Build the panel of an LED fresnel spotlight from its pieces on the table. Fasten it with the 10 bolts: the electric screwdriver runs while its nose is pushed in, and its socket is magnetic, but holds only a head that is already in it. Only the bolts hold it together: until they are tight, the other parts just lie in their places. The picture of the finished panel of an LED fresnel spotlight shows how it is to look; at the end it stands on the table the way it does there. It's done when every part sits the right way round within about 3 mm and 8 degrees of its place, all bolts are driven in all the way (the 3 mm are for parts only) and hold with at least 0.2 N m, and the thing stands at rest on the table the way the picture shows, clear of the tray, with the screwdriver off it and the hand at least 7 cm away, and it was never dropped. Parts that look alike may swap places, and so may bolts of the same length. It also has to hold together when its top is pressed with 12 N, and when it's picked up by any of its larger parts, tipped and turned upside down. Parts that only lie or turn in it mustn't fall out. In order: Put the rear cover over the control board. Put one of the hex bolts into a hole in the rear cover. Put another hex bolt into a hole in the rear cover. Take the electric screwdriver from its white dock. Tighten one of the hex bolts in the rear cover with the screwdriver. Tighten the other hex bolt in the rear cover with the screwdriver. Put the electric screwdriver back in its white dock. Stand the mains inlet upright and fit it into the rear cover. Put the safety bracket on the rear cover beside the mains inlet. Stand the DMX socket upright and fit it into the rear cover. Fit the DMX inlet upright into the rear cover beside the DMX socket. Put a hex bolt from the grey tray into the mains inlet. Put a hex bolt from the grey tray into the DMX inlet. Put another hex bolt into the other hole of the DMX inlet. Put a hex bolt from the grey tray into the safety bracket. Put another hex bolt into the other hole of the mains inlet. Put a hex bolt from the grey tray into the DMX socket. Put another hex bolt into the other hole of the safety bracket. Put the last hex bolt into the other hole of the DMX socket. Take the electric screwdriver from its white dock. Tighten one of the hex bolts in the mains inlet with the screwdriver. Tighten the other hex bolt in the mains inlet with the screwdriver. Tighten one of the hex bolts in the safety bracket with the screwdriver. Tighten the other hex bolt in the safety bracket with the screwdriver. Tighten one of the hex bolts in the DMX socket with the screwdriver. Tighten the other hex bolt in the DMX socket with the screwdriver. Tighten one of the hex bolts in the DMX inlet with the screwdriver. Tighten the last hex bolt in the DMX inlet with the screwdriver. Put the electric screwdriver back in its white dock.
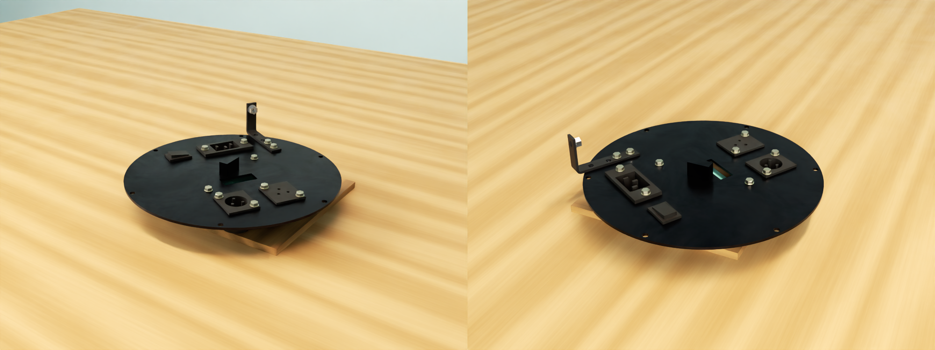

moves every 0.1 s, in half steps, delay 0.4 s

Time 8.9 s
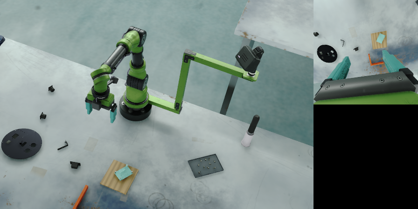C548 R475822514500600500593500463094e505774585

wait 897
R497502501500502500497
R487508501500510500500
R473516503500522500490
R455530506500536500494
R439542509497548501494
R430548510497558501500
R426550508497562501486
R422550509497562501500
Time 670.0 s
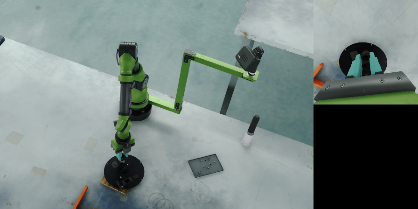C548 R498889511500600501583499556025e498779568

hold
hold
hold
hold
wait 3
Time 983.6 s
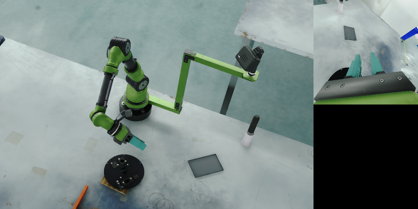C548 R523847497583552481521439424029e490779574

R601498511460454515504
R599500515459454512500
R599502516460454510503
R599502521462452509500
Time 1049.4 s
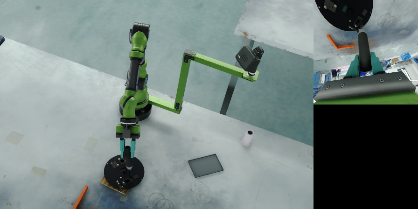C548 R504853487503575434599488491031e510773592

hold
hold
hold
hold
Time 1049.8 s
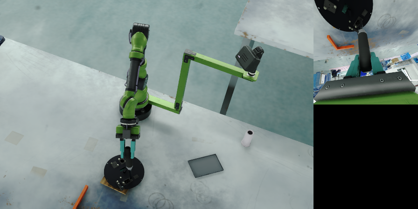C548 R504854487504575434599487491031e510773592

hold
hold
hold
hold
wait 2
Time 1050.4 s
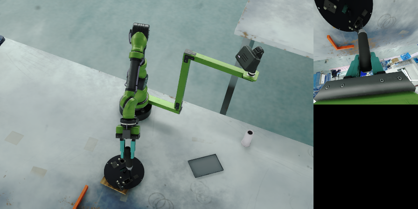C548 R504854487504575434599487491031e510773592

hold
hold
hold
hold
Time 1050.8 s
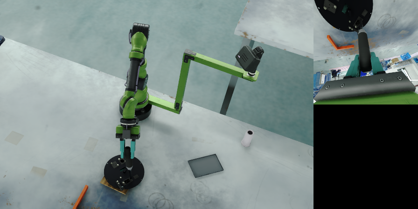C548 R504854487504575434599487491031e510773592

hold
hold
hold
hold
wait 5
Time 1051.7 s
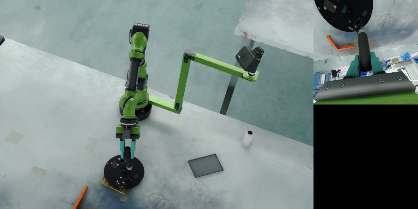C548 R504854487504575434599487491031e510773592

hold
hold
hold
hold
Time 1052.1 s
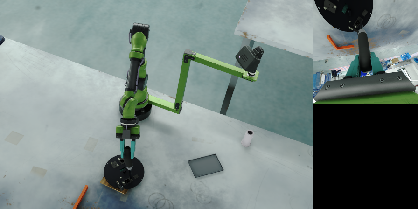C548 R504854487504575434599487491031e510773592

hold
hold
hold
hold
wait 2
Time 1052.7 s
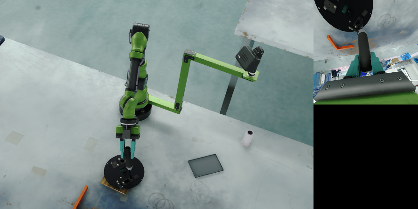C548 R504854487504575434599487491031e510773592

hold
hold
hold
hold
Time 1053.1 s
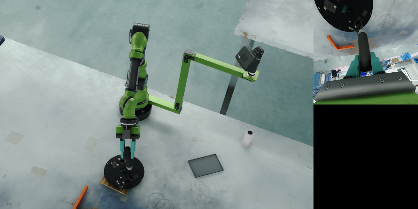C548 R504854487504575434599487491031e510773592

hold
hold
hold
hold
hold
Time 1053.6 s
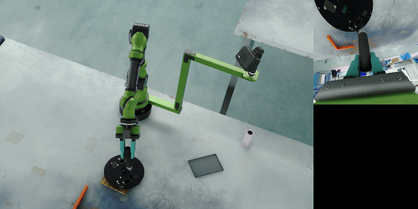C548 R504854487504575434599487491031e510773592

hold
hold
hold
hold
hold
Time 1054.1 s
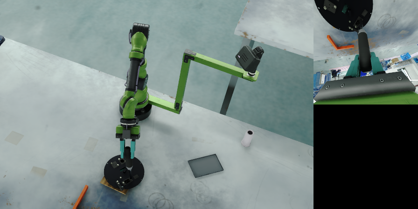C548 R504854487504575434599487491031e510773592

hold
hold
hold
hold
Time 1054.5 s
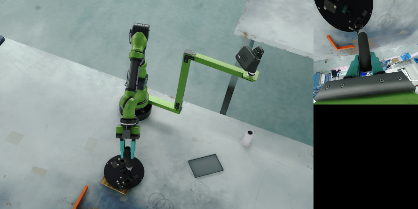C548 R504854487504575434599487491031e510773592

hold
hold
hold
hold
hold
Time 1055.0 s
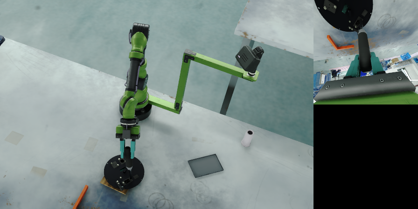C548 R504854487504575434599487491031e510773592

R500502500
R500504500
R500508500
R500510500
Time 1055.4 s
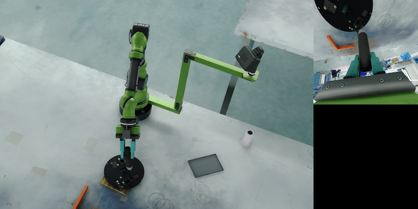C548 R504854487504575434599487491031e510773592

R500510500
hold
R500508500
hold
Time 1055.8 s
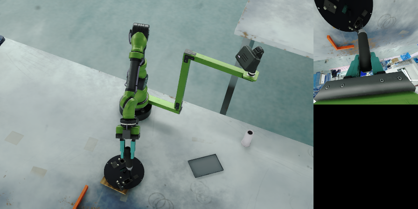C548 R504854487504575434599487491031e510773592

hold
hold
hold
hold
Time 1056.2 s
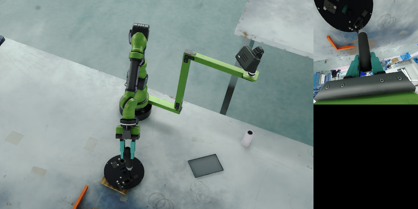C548 R504855487504575434599487491031e510773591

hold
hold
hold
hold
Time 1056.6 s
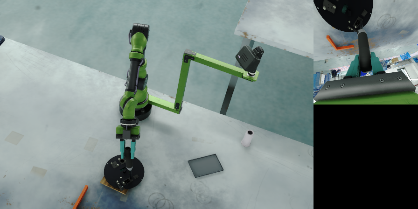C548 R504855486504575434599487491031e510773591

hold
hold
hold
hold
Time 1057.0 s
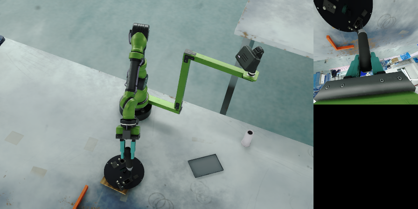C548 R504855486504575434599487491031e510773591

R500508500
hold
hold
hold
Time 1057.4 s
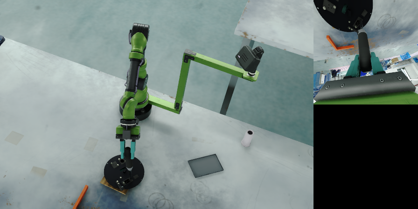C548 R504855486504575434599487491031e510773591

hold
hold
hold
hold
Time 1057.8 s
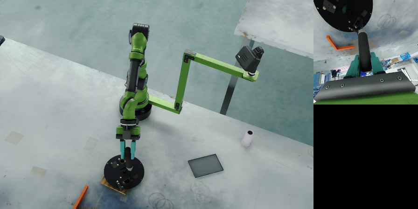C548 R504855486504575434599487491031e510773591

hold
hold
hold
hold
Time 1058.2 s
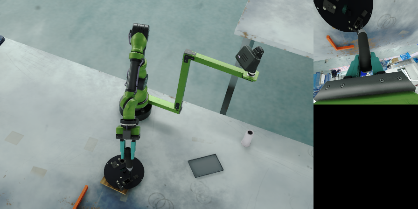C548 R504855486504575434599487491031e510773591

hold
hold
hold
hold
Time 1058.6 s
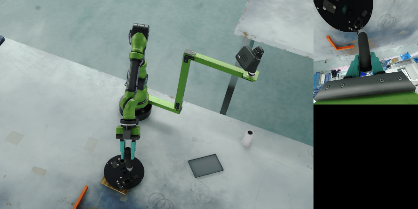C548 R504855486504575434599487491031e510773591

hold
hold
hold
hold
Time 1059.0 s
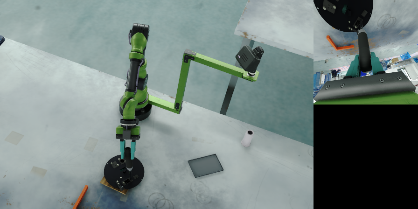C548 R504855486504575434599487491031e510773591

hold
hold
hold
hold
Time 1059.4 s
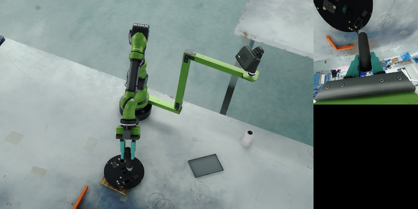C548 R504855486504575434599487491031e510773591

hold
hold
hold
hold
hold
